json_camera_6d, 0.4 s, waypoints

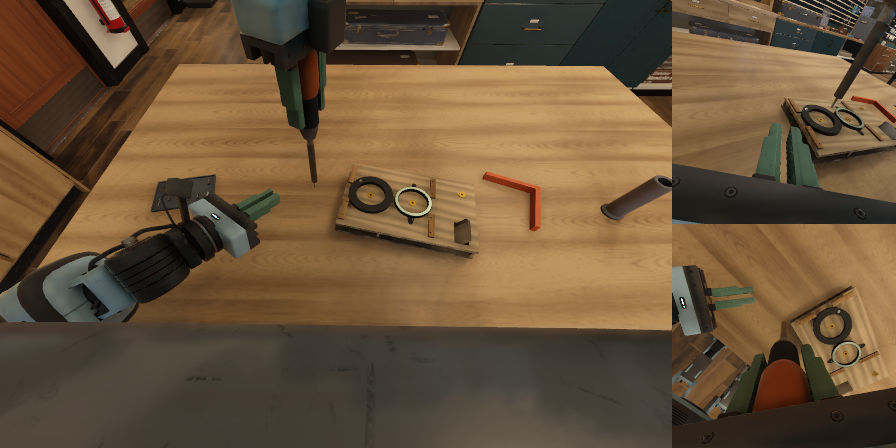R -38 -150 306, -1 51 86, 52 -73 44, 37. L -124 -48 444, 60 -51 61, 79 48 -38, 8. Base. Camera 487, 0 -51 -86
{"right": {"position": [-0.038, -0.150, 0.306], "rotation": [-0.857, -0.448, 0.256, 0.516, -0.733, 0.443], "gripper": 0.037}, "left": {"position": [-0.124, -0.048, 0.444], "rotation": [0.103, -0.713, -0.694, 0.793, 0.480, -0.375], "gripper": 0.008}, "base": [0.000, 0.000, 0.000]}

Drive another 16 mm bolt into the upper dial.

{"right": {"position": [0.012, -0.149, 0.328], "rotation": [-0.857, -0.452, 0.247, 0.515, -0.735, 0.442], "gripper": 0.000}, "left": {"position": [-0.214, -0.064, 0.477], "rotation": [0.181, -0.931, -0.318, 0.882, 0.297, -0.366], "gripper": 0.009}, "base": [0.000, 0.000, 0.000]}
